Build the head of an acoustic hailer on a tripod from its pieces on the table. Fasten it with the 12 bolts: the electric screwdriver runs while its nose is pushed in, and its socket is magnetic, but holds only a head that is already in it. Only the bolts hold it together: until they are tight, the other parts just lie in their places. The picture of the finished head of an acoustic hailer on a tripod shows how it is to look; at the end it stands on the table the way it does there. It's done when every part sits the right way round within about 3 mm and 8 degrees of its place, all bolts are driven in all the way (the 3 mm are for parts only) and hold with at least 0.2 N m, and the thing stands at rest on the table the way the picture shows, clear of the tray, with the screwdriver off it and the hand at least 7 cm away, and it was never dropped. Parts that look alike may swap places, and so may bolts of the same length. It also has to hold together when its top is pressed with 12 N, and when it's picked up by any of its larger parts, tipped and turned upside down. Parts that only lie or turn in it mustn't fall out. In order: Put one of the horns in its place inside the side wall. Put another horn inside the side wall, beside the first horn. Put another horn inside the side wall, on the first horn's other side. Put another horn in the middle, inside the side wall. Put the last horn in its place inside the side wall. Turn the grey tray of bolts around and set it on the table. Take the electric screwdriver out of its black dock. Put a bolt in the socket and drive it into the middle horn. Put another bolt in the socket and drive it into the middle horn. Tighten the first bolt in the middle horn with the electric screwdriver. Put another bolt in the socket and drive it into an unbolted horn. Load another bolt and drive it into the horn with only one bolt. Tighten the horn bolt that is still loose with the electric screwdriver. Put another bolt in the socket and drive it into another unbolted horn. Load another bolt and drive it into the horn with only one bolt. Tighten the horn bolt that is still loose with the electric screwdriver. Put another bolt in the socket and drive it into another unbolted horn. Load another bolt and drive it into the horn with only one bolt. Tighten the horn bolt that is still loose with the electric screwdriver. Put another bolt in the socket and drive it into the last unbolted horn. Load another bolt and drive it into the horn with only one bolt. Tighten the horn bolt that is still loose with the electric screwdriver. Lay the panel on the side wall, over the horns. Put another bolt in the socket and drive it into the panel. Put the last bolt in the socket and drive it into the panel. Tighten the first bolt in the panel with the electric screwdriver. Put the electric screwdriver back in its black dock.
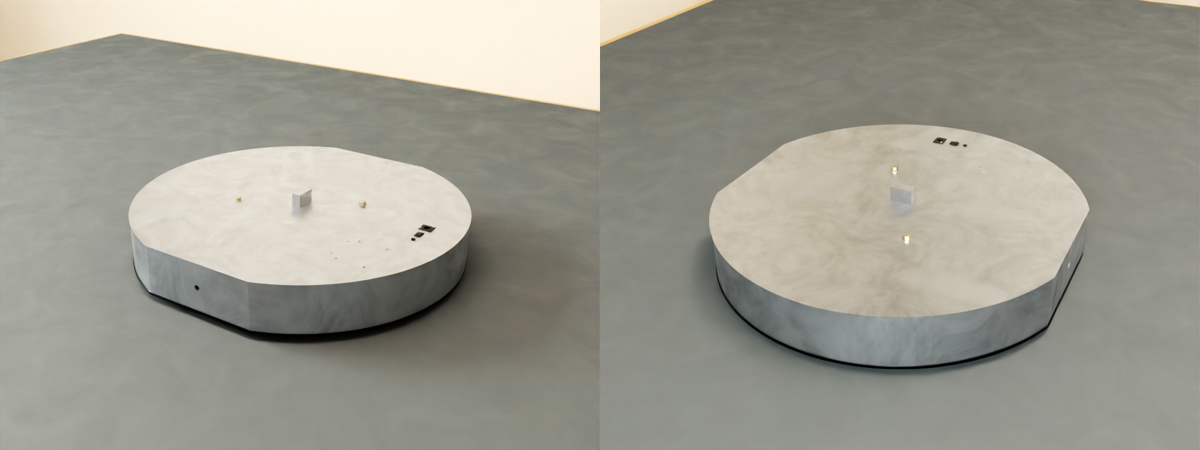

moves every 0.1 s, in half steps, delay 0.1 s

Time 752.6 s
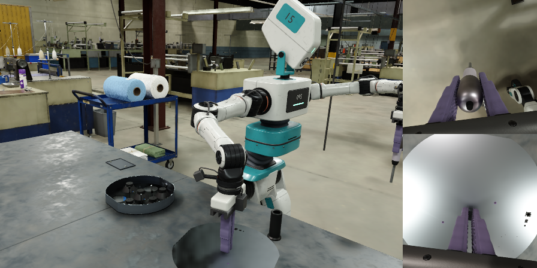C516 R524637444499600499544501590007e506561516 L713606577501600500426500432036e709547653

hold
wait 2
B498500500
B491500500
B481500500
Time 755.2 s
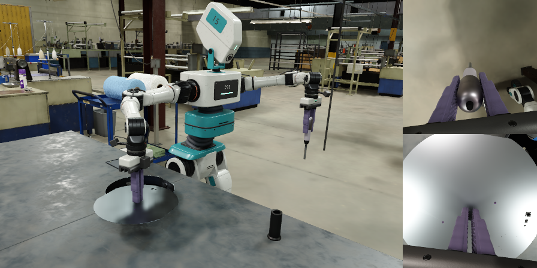C516 R451637510500600499543501590007e433561582 L639606644501600499427500432036e635547721

hold
R500498500
hold
hold
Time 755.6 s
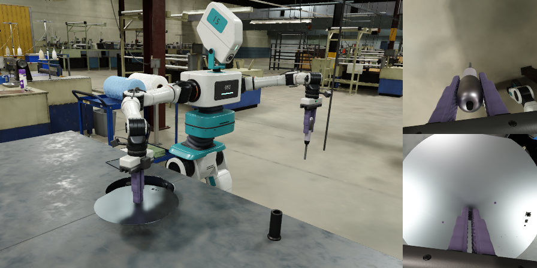C516 R451637510499600499543501590007e433561582 L639606644501600500427500432036e635547720

hold
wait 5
R495498503 L498498497 B500500495
R484498505500502500500 L496498489500502500500 B500500487
R467500510500506500500 L489498478500506500500 B500500478
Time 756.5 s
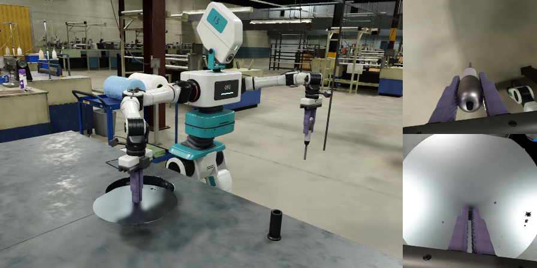C516 R444637512499600499547501588007e430560584 L637606639500600500424500435036e635547717

R457500514500506500500 L485496471500508500500 B500500471
R455498518499506498500 L484496470499506498500 B500500463
R456498519499508498500 L484498470499506498500 B500500455
R455498522500508500500 L483498471500508500500 B500500448
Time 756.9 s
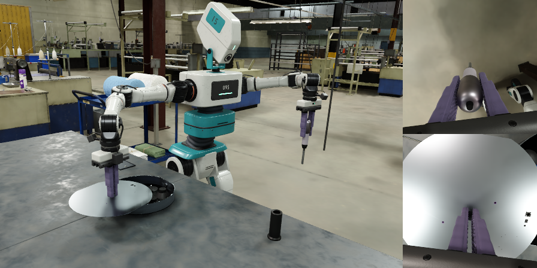C516 R417637524499600499559501580007e414558598 L627606621501600499416500446036e634547697

R459498522502506499500 L482496474500506500500 B500500442
R464498521502506499500 L482496478499506498500 B500500437
R469498523500506500500 L483498480499506498500 B500500432
R472498524501504502500 L483498482500504500500 B500500427
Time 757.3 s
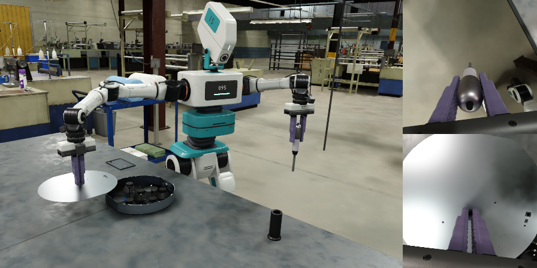C516 R379637551499600499577501564007e394556623 L606606595501600500405501468036e627546668

R478500522500504500500 L483498487500504500500 B500500423
R482500517500504500500 L487498489498504501500 B500500421
R486498515 L489498493498504501500 B500500420
R491496512500502500500 L492498495 B500500419
